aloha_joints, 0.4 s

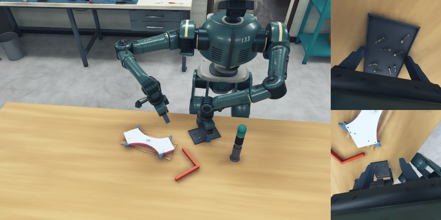R joints 90 69 -92 108 -76 86 98, 398 -294 171, -13 23 -96, -86 -50 0, 62. L joints 85 -6 -116 87 -94 64 -149, 353 -94 13, 0 0 -100, 90 44 0, 96. Torso joints 370. Base. Camera 1273 -139 1123, -69 -12 -72, -13 99 -4
[1.489, -0.109, -2.019, 1.512, -1.639, 1.124, -2.607, 0.87, 1.564, 1.211, -1.604, 1.882, -1.323, 1.496, 1.702, 0.56, 0.370, 0.000, 0.000, 0.000]

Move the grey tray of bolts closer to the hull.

[1.486, -0.110, -2.023, 1.512, -1.642, 1.121, -2.605, 1.00, 1.564, 1.211, -1.604, 1.882, -1.323, 1.496, 1.702, 0.56, 0.370, 0.000, 0.000, 0.000]
